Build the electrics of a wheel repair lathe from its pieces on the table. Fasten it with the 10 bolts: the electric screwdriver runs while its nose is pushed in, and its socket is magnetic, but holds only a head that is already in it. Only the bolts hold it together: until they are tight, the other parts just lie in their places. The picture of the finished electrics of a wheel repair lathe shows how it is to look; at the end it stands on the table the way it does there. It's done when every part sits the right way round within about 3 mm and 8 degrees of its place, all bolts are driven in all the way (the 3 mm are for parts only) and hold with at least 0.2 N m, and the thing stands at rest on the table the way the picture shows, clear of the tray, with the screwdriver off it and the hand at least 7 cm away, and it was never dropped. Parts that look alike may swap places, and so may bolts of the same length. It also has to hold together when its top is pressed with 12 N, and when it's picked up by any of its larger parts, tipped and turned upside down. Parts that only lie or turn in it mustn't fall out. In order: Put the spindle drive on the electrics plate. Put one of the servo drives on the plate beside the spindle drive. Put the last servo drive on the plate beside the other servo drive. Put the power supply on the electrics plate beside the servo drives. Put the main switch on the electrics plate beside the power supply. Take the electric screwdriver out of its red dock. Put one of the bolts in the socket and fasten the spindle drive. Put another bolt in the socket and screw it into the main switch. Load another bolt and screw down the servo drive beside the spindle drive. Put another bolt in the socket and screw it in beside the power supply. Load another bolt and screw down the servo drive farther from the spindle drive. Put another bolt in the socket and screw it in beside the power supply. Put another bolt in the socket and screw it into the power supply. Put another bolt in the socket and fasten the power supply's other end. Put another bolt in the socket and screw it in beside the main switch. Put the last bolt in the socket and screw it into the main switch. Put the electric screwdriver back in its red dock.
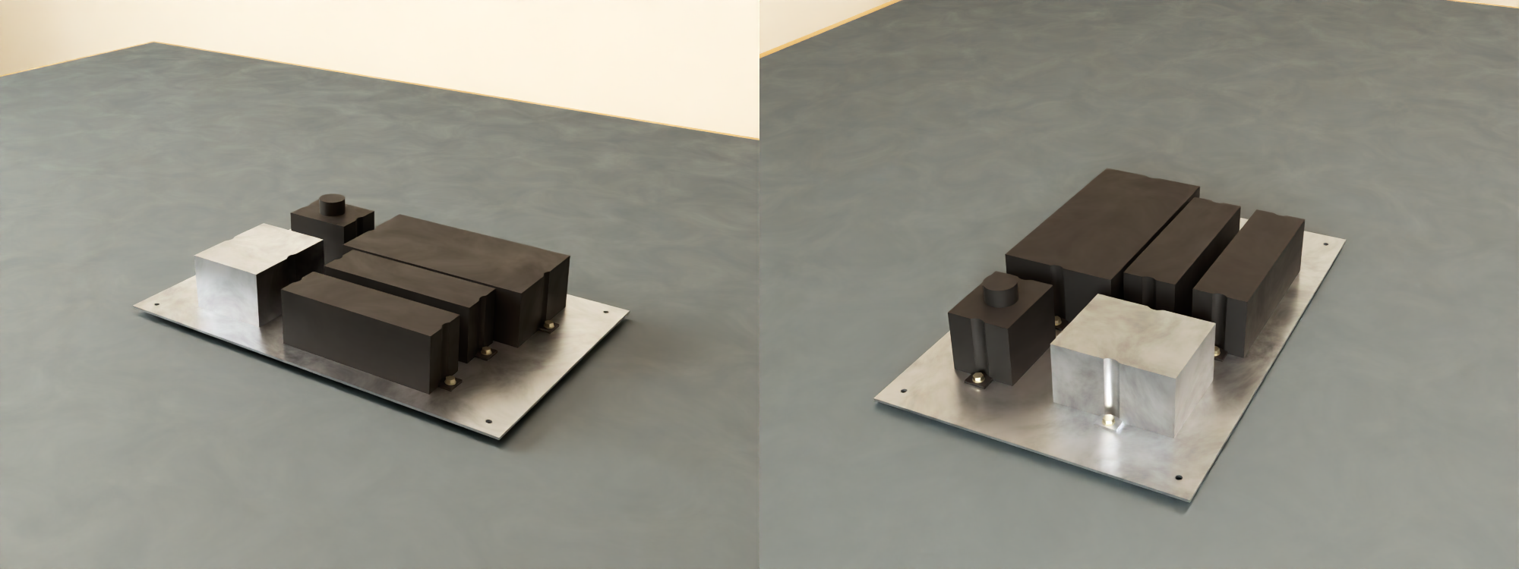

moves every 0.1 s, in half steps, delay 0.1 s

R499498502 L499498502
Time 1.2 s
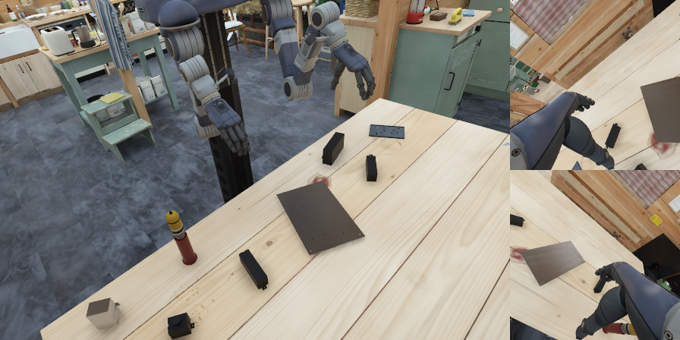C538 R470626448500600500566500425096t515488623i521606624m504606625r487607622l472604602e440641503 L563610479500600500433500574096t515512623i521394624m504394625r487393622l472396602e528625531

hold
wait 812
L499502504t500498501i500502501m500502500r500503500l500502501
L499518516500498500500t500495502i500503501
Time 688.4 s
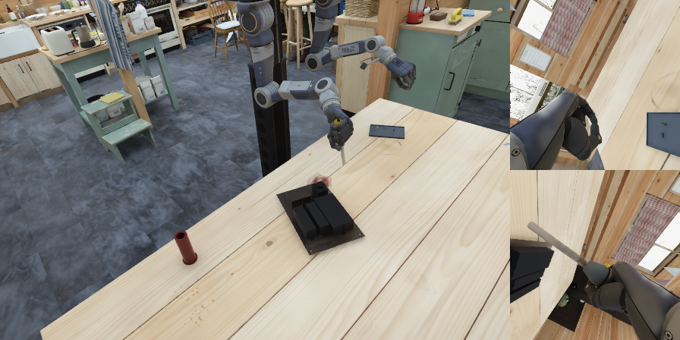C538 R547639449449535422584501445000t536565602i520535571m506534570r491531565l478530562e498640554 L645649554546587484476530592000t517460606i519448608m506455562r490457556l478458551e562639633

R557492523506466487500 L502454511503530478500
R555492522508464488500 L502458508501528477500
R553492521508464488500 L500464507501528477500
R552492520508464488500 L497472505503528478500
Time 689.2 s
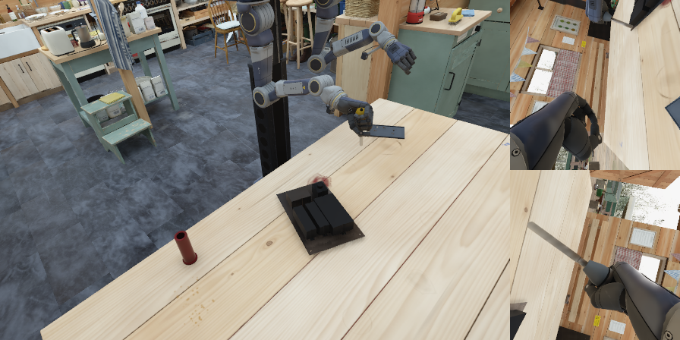C538 R574638457501547412599489496000t536565602i520535571m506534570r491531565l478530562e497640554 L644635554560570461528527592000t517460606i519448608m506455562r490457556l478458551e564640630

R555496519509464489500 L472508477499532483500
R557494518508464488500 L468520469501532484500
R556494517508464488500i501508484 L462532463501534484500
R556492517508464488500 L456542457499534483500
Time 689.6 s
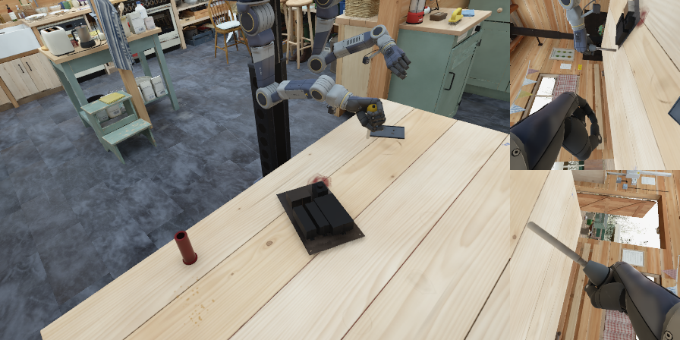C538 R588637460528551419596481521000t536565602i520535571m506534570r491531565l478530562e501640549 L637639547557563447553522582000t517460606i519448608m506455562r490457556l478458551e564640631

R556492517509464489500 L454550453499532483500
R556492517509462489500e536492466 L451552451500532486500
R556492517508462488500 L451552451500532486500
R557494518508464488500 L452552449499532483500
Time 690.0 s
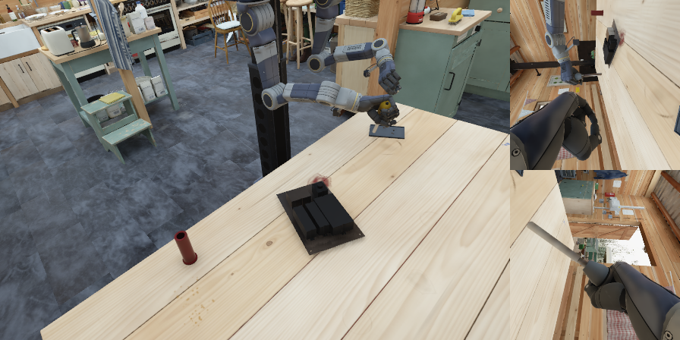C538 R601636464553551433584471545000t536565602i519535571m506534570r491531565l478530562e508638542 L626650535549556433573515566000t517460606i519448608m506455562r490457556l478458551e565640631

R555496514508464488500 L454552450499532483500
R552496515508464491500 L452554452499534483500
R546500518508466491500 L454556450501534484500
R539506521507470490500 L455554449500532486500
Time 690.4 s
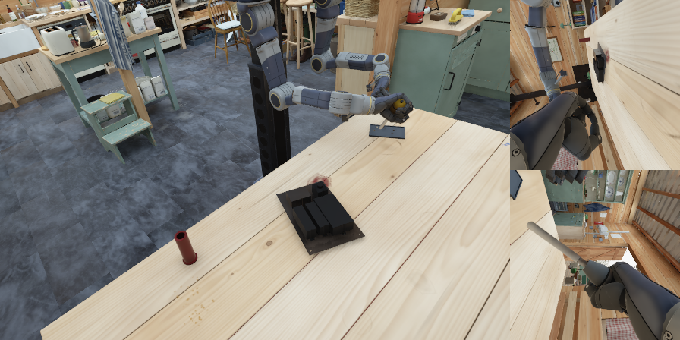C538 R614636468573549452567463564000t536565602i519535571m506534570r491531565l478530562e515634533 L616662523538551422589504546000t517460606i519448608m506455562r490457556l478458551e569640628

R529514526504478493500 L458550451500530486500i504515488
R518522531 L462544459500526486500
R509528534r499511490 L468534469499520490500
R501530532502500501500i502507483 L475524479500514493500
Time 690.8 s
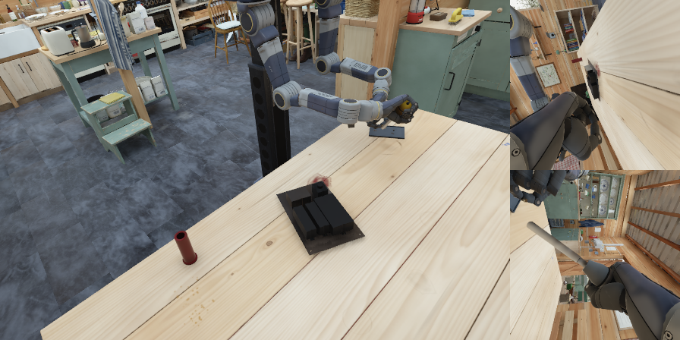C538 R619641474579548461559459569000t536565602i519535571m506534570r491531565l478530562e517634533 L607672513527547416596495528000t517460606i519448608m506455562r490457556l478458551e574640623

R495526526l501510487 L484514485499510494500
R497520519 L490510489499508497500
R497512512501500503500 L493506493501506498500
R497506508 L495504497
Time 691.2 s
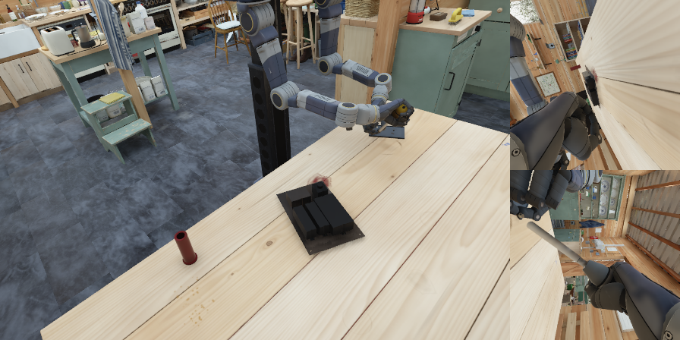C538 R619646478578548461560459569000t536565602i520535571m506534570r491530565l478530562e515635536 L605675510523546414597492521000t517460606i519448608m506455562r490457556l478458551e576640620

R497504508
L497498501
hold
hold
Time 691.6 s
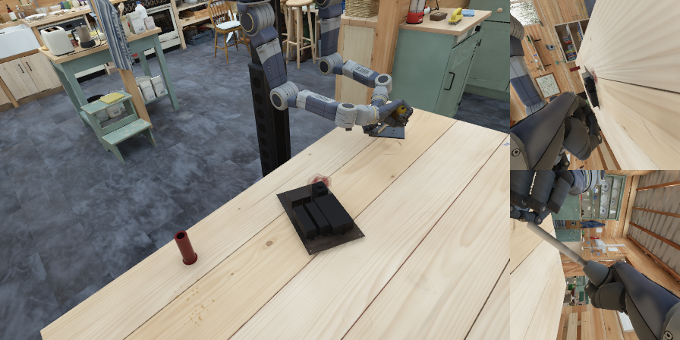C538 R618647479578548461560459569000t536565602i520535571m506534570r491530565l478530562e515635536 L604675510522547414597492521000t517460606i519448608m506455562r490457556l478458551e576640620

hold
Rt497506497
R498498503
hold
hold
hold
hold
Rt498505497
hold
hold
hold
hold
hold
hold
Rm499509487
hold
hold
hold
hold
hold
hold
hold
Rm500509487
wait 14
Rm500509487 Lt503484490
hold
hold
R498502503
R498508506
R498510506 L499498502
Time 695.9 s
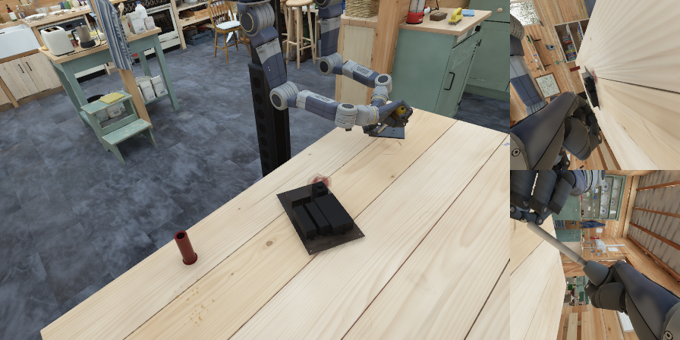C538 R618648479578548461560460569000t536565602i520535571m505534570r491530565l478530562e514636537 L604675510522547414597492521000t517460606i519448608m506455562r490457556l478458551e576640620

R497506505
R497502505
R499500504
R501500506t497505497
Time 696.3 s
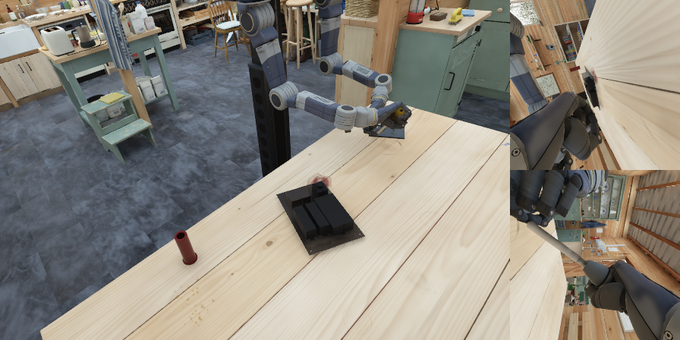C538 R618649480578548461560459569000t536565602i520535571m505534570r491530565l478530562e514636537 L604675510522547414597492521000t517460606i519448608m506455562r490457556l478458551e576640620

R502502504
R503502507
R501500506
R501500506
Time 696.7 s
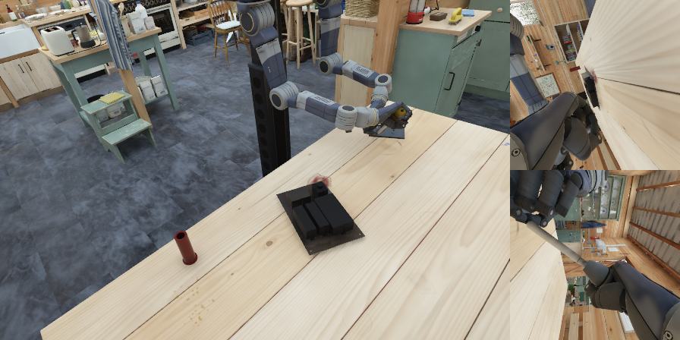C538 R619650480578549461560459569000t536565602i520535571m505534570r491530565l478530562e514636537 L605676510522547414597492521000t517460606i519448608m506455562r490457556l478458551e576640620

hold
R499498504
R498496503
R495496504
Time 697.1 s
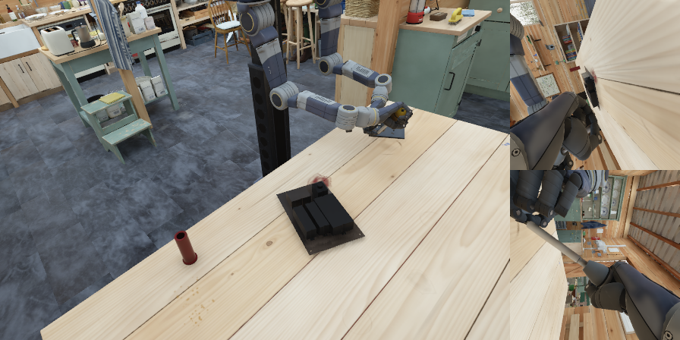C538 R619650481578549461560460570000t536565602i520535571m505534570r491530565l478530562e514636537 L605676510522547414597492521000t517460606i519448608m506455562r490457556l478458551e576640620

R492496505i501508484
R494496506
R497496505
R498496506
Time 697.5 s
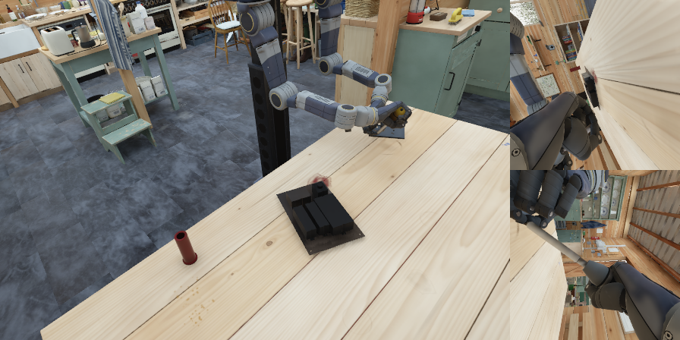C538 R619649481578548461560460569000t536565602i519535571m505534570r491530565l478530562e514636538 L604675510522547414597492521000t517460606i519448608m506455562r490457556l478458551e576640620

Rt498504497
hold
hold
Ri502507484
hold
hold
Rt498504498r498512491
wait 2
Rr499512490
hold
L500498500501500498500
L500496500510500499500
R498500503 L498494499522500503500
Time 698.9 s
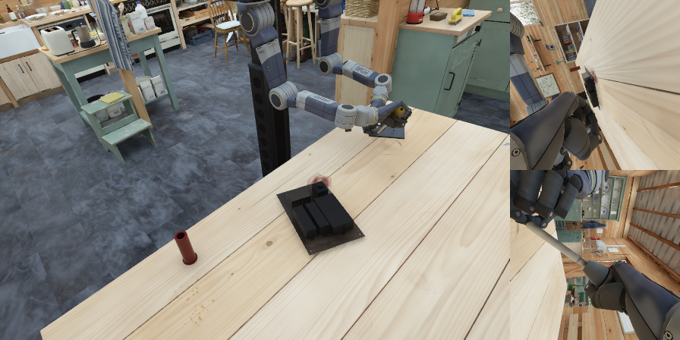C538 R619649481578548461560460570000t536565601i520535571m505534570r491531565l478530562e514636538 L604675510523548415597491521000t517460606i519448608m506455562r490457556l478458551e577640620

R496500502 L498494499529500503500
R496502502 L498494499529500503500
L500494500529500503500
L500494500529500500500
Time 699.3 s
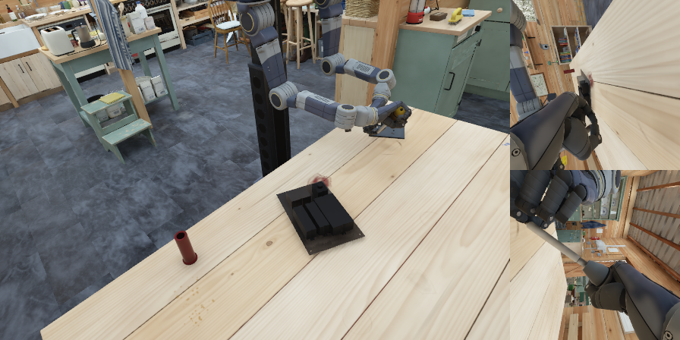C538 R618649481578548461560460569000t536565601i520535571m505534570r491531565l478530562e514636538 L604676511521564427598489519000t517460606i519448608m506455562r490457556l478458551e580639614

R496502502500506507500 L500494500519492496500
R493504500500514512500 L498494499509484489500
R490504501497520515500 L497496501503482485500
R490504501497520515500 L497496501501480484500
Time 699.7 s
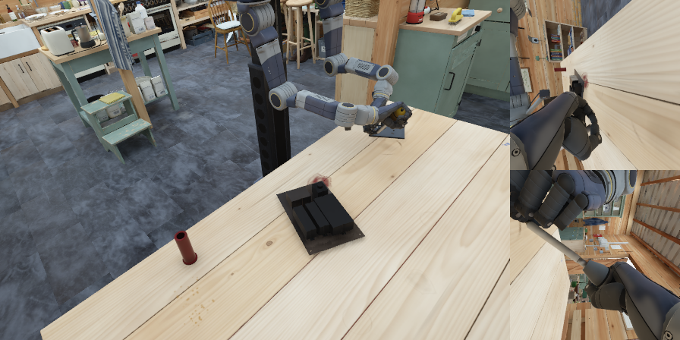C538 R618650480573553456566463565000t536565601i520535571m505534570r491531565l478530562e512637540 L604676511529572437595482524000t517460606i519448608m506455562r490457556l478458551e580640615

R490504501497520515500t498505498 L498496499501480484500
R489504498499520516500 L498496499501480484500
R489502498498520518500 L498498499503480485500
R488502500496520517500 L497500501503480485500
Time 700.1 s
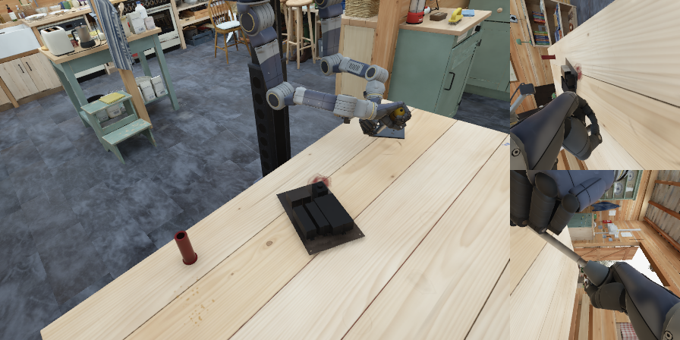C538 R616651478559560445579472555000t536565602i520536571m505534570r491531565l478530562e511638542 L605675511547568443588471538000t518460606i519448608m506455562r490457556l478458551e577640618

R487500501496520517500 L497500501501480484500
R487500501498520518500 L497498501501480484500
R488500500499520516500 L497498501501480484500
R488500500498518513500l501510488 L497498501502482487500
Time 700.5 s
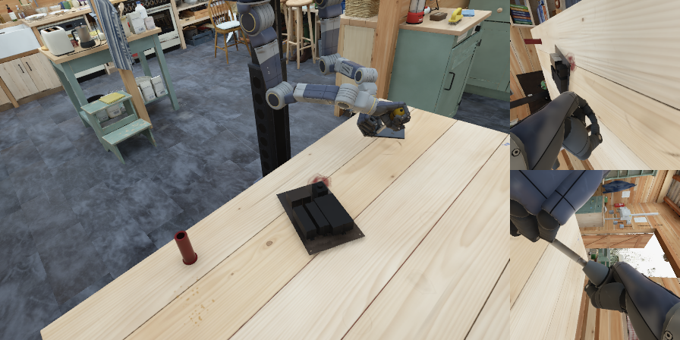C538 R613652478542565436589484542000t536565602i520536571m505534570r491531565l478530562e511638544 L605675511562562453577460550000t518460606i519448607m506455562r490457556l478458551e576640620

R492500502498512511500i502507483 L497498501501488491500
L500498500
hold
hold
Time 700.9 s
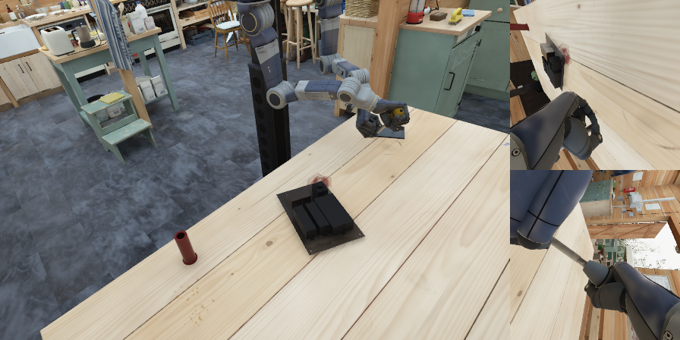C538 R611653477533566433593489535000t536565602i520535571m505534570r491531565l478530562e511638545 L605675511569559458571456555000t519460606i519448607m506455562r490457556l478458551e576640619

Rt498505496
Li504516488
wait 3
Lt501484490
Rt498504498 Lt501487492i503513491
Lt500495497i501505497
Lt500501500i500499500
Rt498504498 Lt500502500i500498500
L499500502t500504500i500497500
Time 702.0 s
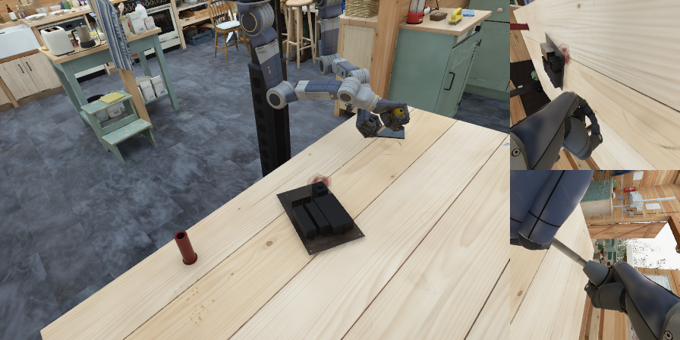C538 R611653477533566433593489535000t536566601i520535571m505534570r491531565l478530562e511638545 L605675511569559458571456555000t519461606i519447608m506455562r490457556l478458551e576640619

Lt500505500i500496500
Lt499507500i499492500m500501505r500501502l500501501
Lt499504500i498492500m500502507r500502506l501502505
Lt499501500i499495500m500502508r500502504l501501504
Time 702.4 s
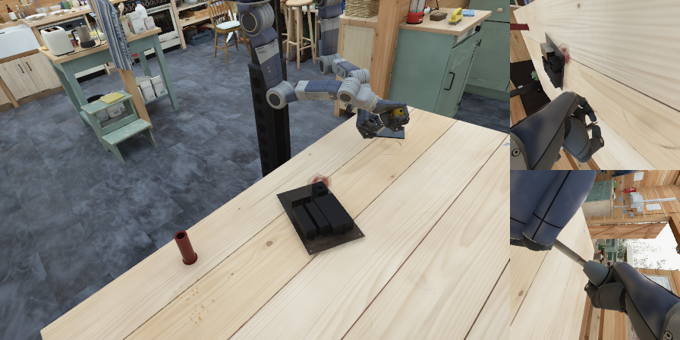C538 R611653477533566433593489536000t536565601i520535571m505534570r491531565l478530562e511638545 L605675511569559458571456555005t518468606i518439608m506456567r490458558l478460552e576640619

Li499500500m500500506r500502506l501501506
R500494500501500498500 Li500502500m500500502r500501505
R499490497 Lm500500502l501501504
R499488494 Lm500500502l500500502
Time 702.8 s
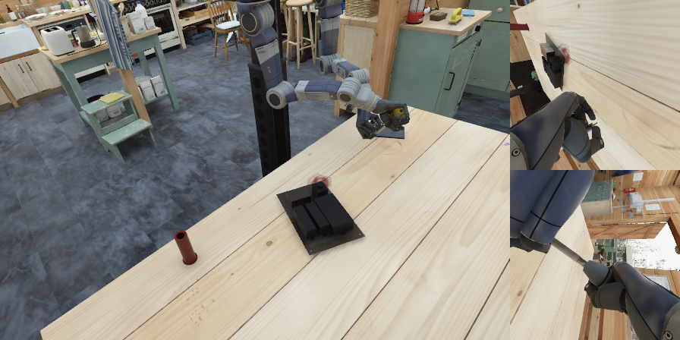C538 R612652477534566433593489536000t536565601i520535571m505534570r491531565l478530562e511638545 L605675511569559458571456555004t518467606i518439608m506457572r490460565l479461558e576640619

R499482490 Lr500500501l500500501
R499478487
R498484492 Lm500499501
hold
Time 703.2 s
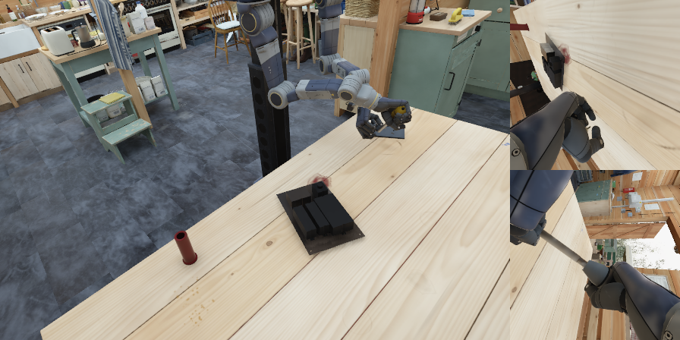C538 R612649474534566433593489536000t536565601i520535571m505534570r491531565l478530562e513637543 L605675511569559458571456555004t518467606i518439608m506457573r490460566l479461559e576640619

R499496502
hold
hold
hold
hold
hold
hold
hold
Rr499511490
hold
Rt497504498
hold
hold
hold
hold
hold
Rl501510489
hold
Ri501507483
Rt498505498
hold
Rl501510488
hold
hold
hold
hold
hold
hold
Rt498505496i502507483
hold
hold
hold
hold
hold
hold
hold
Rt498504498
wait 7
Rl501510487
hold
Rt497504498
hold
hold
hold
hold
hold
R497488493 L501496510502502501500
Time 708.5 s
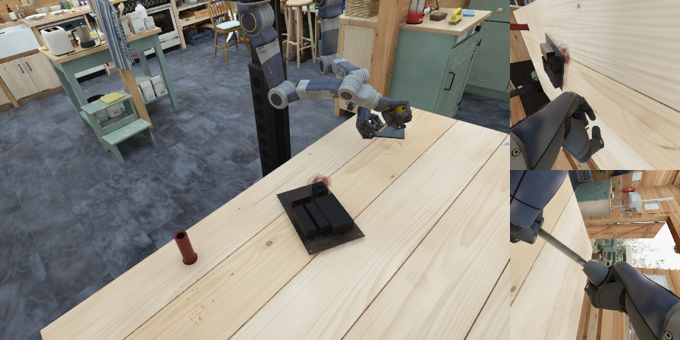C538 R612649474534566433593489536000t536565602i520535571m505534570r491531565l478530562e513637543 L605675511569559458571456555004t518467606i518439608m506457574r490460566l479461559e576640619

R495468475 L502494525504506505500
R484458463499504502500l501510488 L509494537509510508500
R461468460494514506500t498505498 L519500536518516512500
R440484463489524510500 L526502534523520515500
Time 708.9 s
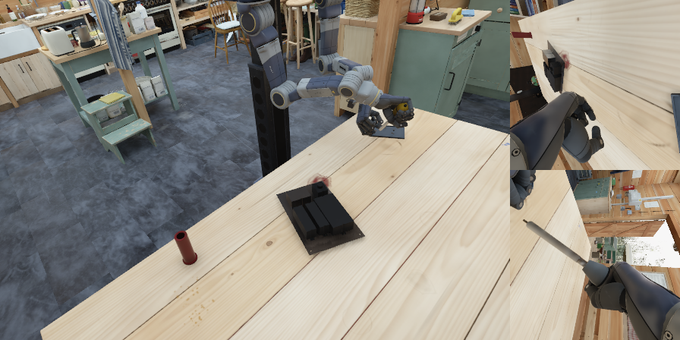C538 R607643467530565430594491531000t536565602i520535571m505534570r491531565l478530562e515636541 L607675518562566458578457546004t518467606i518439608m506457574r490460566l479461559e576640621

R428494465488528511500 L532504535524522518500
R421496463487530513500 L535508537524522518500
R421498460487532513500 L539510540525522516500
R419500459487530513500 L540512541525522516500
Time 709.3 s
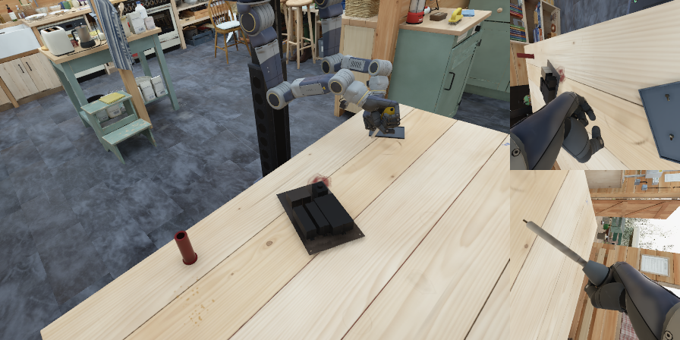C538 R590642458507559419599502510000t536565602i520535571m505534570r491531565l478530562e510638544 L614678526545580462589461524004t518467606i518439608m506457574r490460566l479461559e581639614

R420498457485530512500 L539512540524522518500
R419498456486532510500 L537512538524520518500
R417500455488530511500t498505496 L534514536525520516500
R417500455487530513500 L534514536525522516500
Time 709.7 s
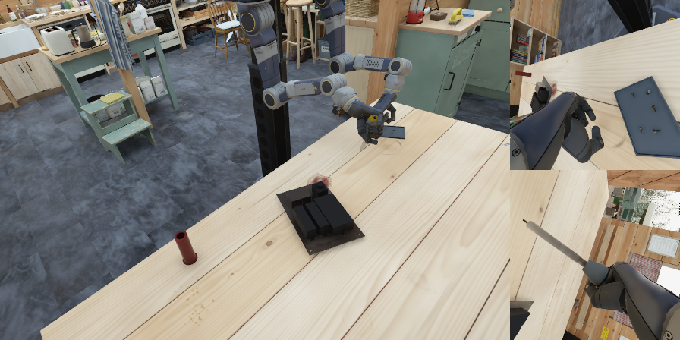C538 R574642449487551415599509490000t536565602i520535571m505534570r491531565l478530562e507639546 L621681533530590470595470505004t518467606i518439608m506457574r490460566l479461559e587637608

R419500456485530512500 L535512537525522516500
R420500457486530510500 L538512537525522516500
R420500457488530511500e508498503 L538514537523522515500
R420498455487530513500 L535512535521520516500
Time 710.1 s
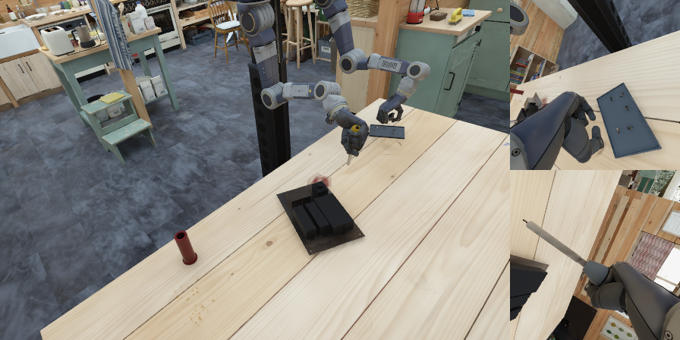C538 R553642437460538417592516464000t536566601i520535571m505534570r491531565l478530562e506639548 L629685542512598485597485481004t518467606i518439608m506457574r490460566l479461559e600631598

R421498456485530512500 L530508531519516515500
R418502454486530510500 L524506525517512511500
R420502455486530510500t498504498 L517506518513510506500
R425500458488528511500 L510504514507508504500
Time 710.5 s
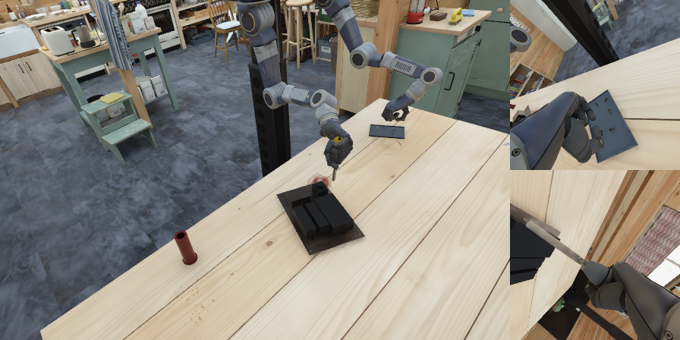C538 R534643427439524425579518442000t536566601i520535571m505534570r491531565l478530562e508639546 L635687548502600497595497470004t518467606i518439608m506457574r490460566l479461559e608624593

R435498467490522508500 L508500510505504503500
R449496476491518506500 L505498508503502502500
R462496482492514505500 L503498507502502501500
R474498488496510502500 L501500506
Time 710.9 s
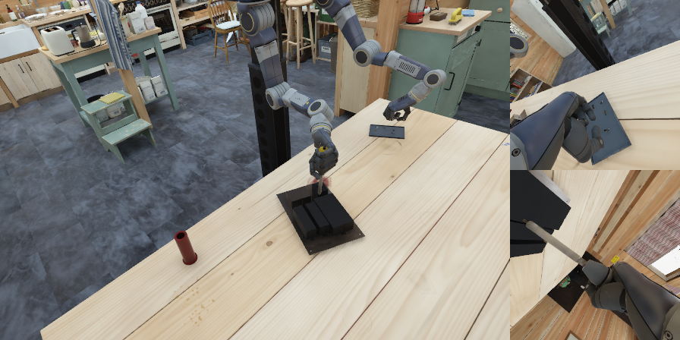C538 R522642421427515433569518430000t536566601i520535571m505534570r491531565l478530562e510638543 L636687549500600499595500468004t518467606i518439608m506457574r490460566l479461559e610622592

R484498492499506502500
R491498496499504502500
R494498498
hold
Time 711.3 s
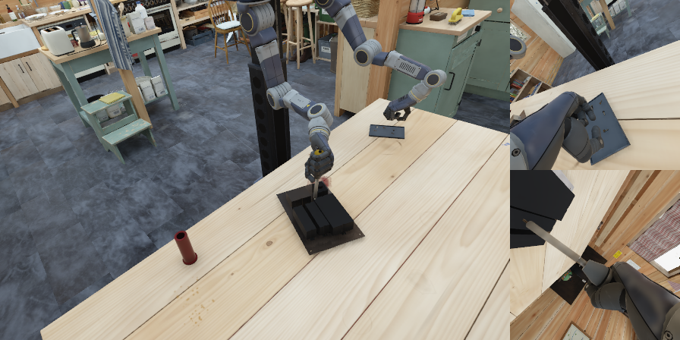C538 R520642419425513435566518427000t536566601i520535571m505534570r491531565l478530562e511637542 L636687550500600499595500468004t518467606i518439608m506457574r490460566l479461559e610622592

R499498502499500497500
Rt497504498
hold
hold
Rm500508486
hold
hold
hold
hold
hold
hold
Rm500509487
hold
Rt498504498
Rr498512490
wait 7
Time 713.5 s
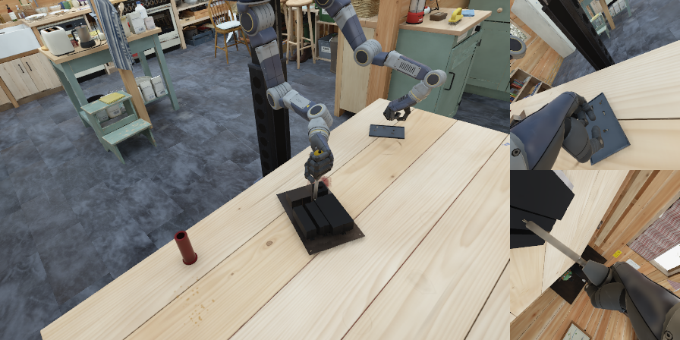C538 R520642419425513435566517427000t536565602i520535571m506534570r491531565l478530562e511637542 L636687550500600499595500468004t518467606i518439608m506457574r490460566l479461559e610622592

Rr499512490
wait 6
R498496496
R494496480
R490498460
R488498445
R487498436
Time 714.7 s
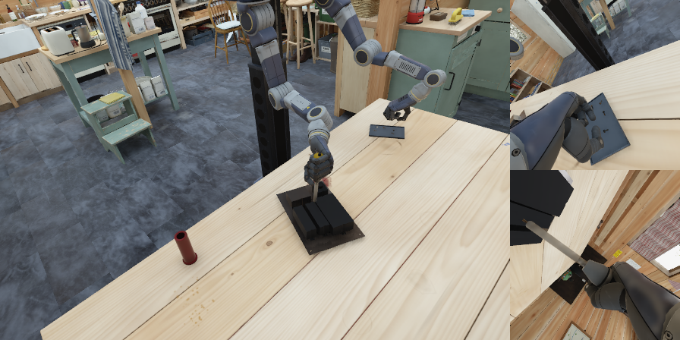C538 R518642412425513435566517427000t536565602i520535571m506534570r491531565l478530562e514635535 L636687550500600499595500468004t518467606i518439608m506457574r490460566l479461559e610622592

R486498434
R485498435
R486496438 L498498503
R487500444
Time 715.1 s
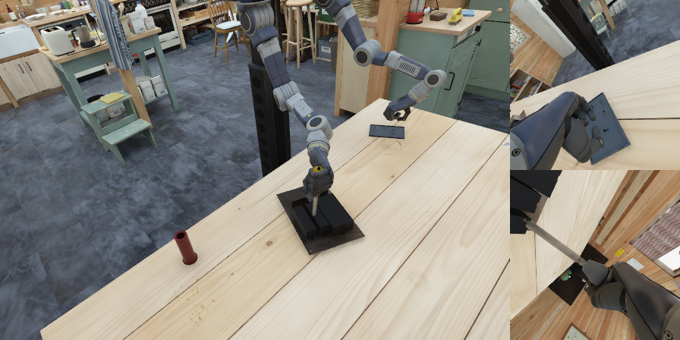C538 R515643398425513436566518427000t536565602i520535571m506534570r491531565l478530562e517629523 L636687550500600499595500468004t518467606i518439608m506457574r490460566l479461559e610622592

R490510460
R494522480
R499530494m500509488
R501532503498500499500
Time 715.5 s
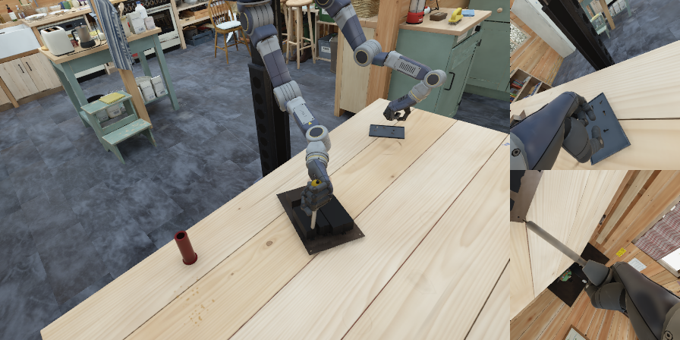C538 R513646390425513436566517427000t536565602i520535571m506534570r491531565l478530562e516626516 L636687549500600499595500468004t518467606i518439608m506457574r490460566l479461559e610622592

R500532507
R499530509
R498522506
R498516506
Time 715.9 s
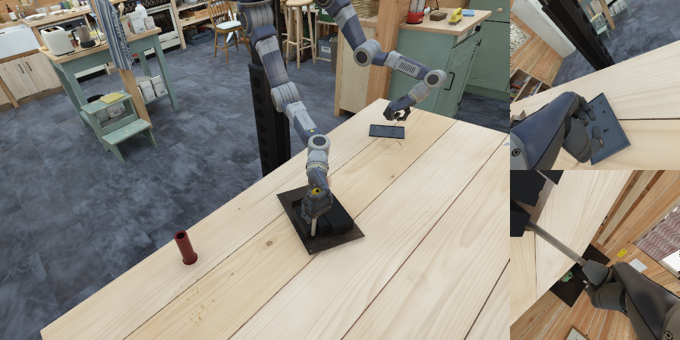C538 R513654390425513436566517426000t536565602i520535571m506534571r491531565l478530562e513627516 L636687550500600499595500468004t518467606i518439608m506457574r490460566l479461559e610622592

R498510511
R497508515
R499506509
R499506504
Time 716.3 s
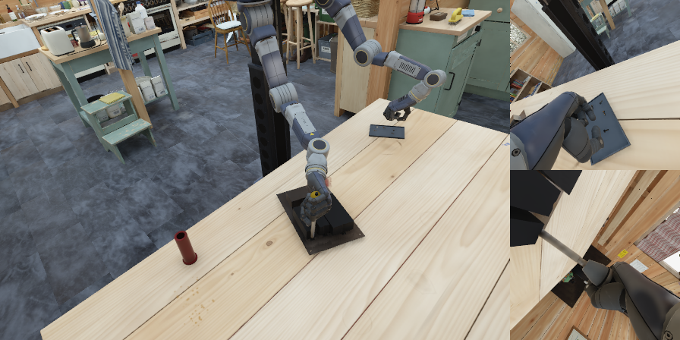C538 R513657392425513435566516426000t536565602i520535571m506534571r491531565l478530562e512628517 L636687550500600499595500468004t518467606i518439608m506457574r490460566l479461559e610622592

R499506502t498501500l501510489
R501506503
R503506499i501508484m499509487
R502506497
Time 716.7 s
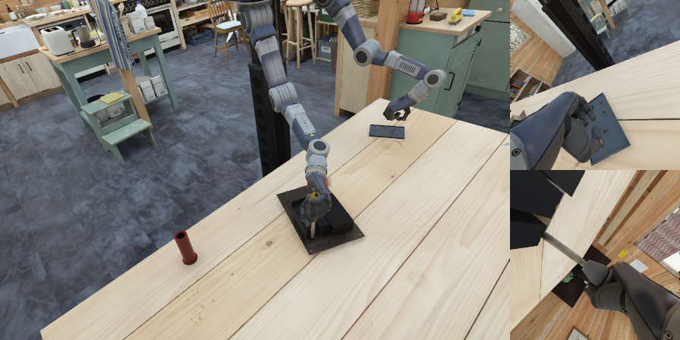C538 R513657392425513436566516426000t536564603i520535571m506534571r491531565l478530562e512627515 L636687550500600499595500468004t518467606i518439608m506457574r490460566l479461559e610622592

R502504497t498502499
R501502498
R501498498t497502498m500508487
R501494498t497503498
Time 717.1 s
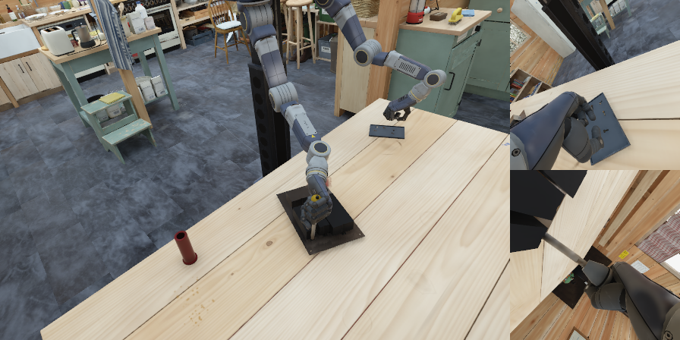C538 R513659390425513435566517427000t536564603i519535571m505534571r491531565l478531562e512626514 L636687549500600499595500468004t518467606i518439608m506457574r490460566l479461559e610622592

R501492498l501509488
hold
R499494504
R499496509t497504499
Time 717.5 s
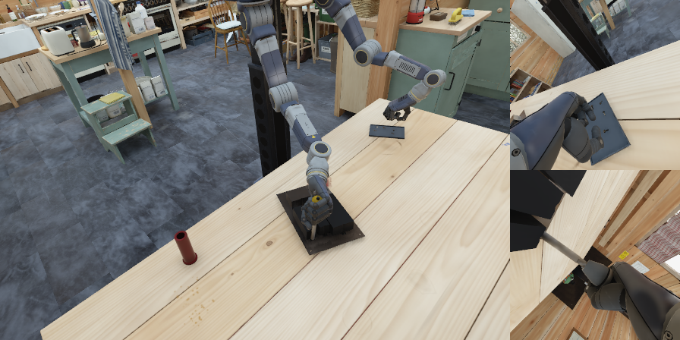C538 R514658390425513435566518427000t535564602i519535571m505534571r491531565l478531562e512625514 L636687550500600499595500468004t518467606i518439608m506457574r490460566l479461559e610622592

R498496511
Rt497504498m501508487
R498496506i502507483r500511490l501509488
hold
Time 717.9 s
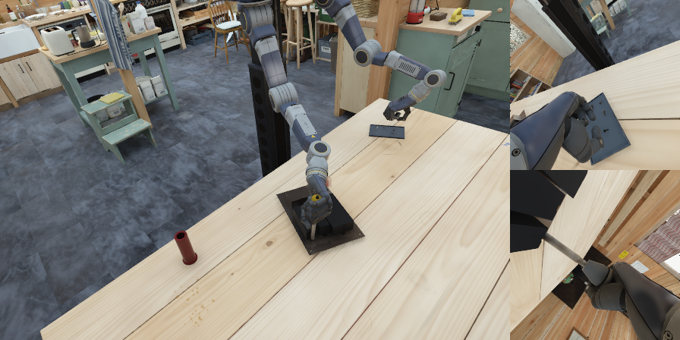C538 R513658391425513435566517427000t535564603i519535571m506534571r491531565l478531562e512626515 L636687550500600499595500468004t518467606i518439608m506457574r490460566l479461559e610622592

hold
Rt499502499r499511490
Rt499501499
Rl502510488
Rm500508487
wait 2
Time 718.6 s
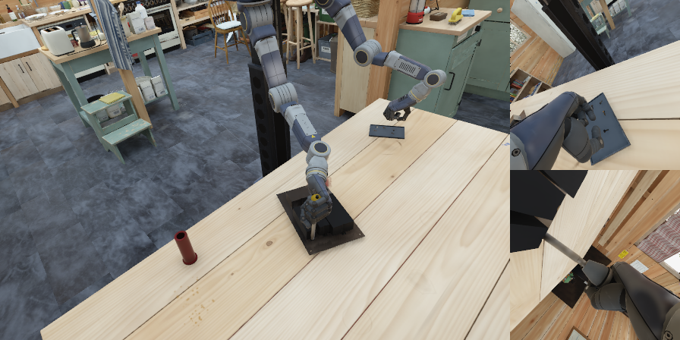C538 R513658391425513435566517427000t536564602i520535571m506534570r491531565l478530562e512626515 L636687550500600499595500468004t518467606i518439608m506457574r490460566l479461559e610622592

R501496503501500498500m499508487
hold
Ri502508484r498511490
hold
hold
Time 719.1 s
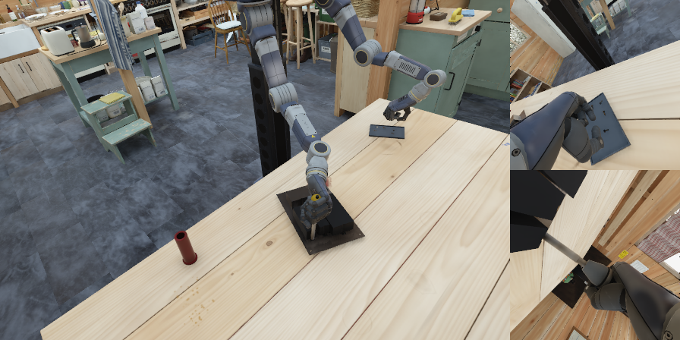C538 R513658391425513435566517427000t536564602i520535571m505534570r491531565l478530562e512626515 L636687550500600499595500468004t518467606i518439608m506457574r490460566l479461559e610622592

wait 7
Rm500508487r499511490
hold
R499498504
R498500506499500497500
R499502509498500496500i501508484
R499506509497500498500
